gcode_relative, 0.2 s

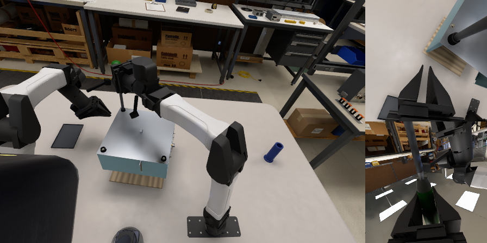R 461 89 1098, 71 70 -8, -70 72 -1, 29. L 466 149 921, 1 -51 -86, -96 -24 13, 14. Camera -126 -86 1497, 70 -11 -71, -4 -99 12

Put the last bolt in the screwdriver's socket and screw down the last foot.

T1 G91 G1 X0.4 Y0.6 Z-1.3 A-0.3 B0.2 C0.1 S19.1
T2 G91 G1 X-0.3 Y29.9 Z-3.4 A2.9 B-4.0 C-2.9 S14.4
